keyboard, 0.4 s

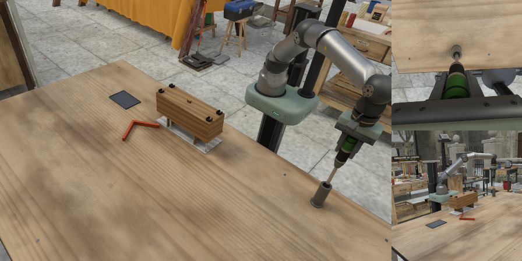R 498 593 634, 0 100 0, -73 0 68, 33. Base. Camera 1620, 4 65 76, 100 -6 0

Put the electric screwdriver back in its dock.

> f47 x10
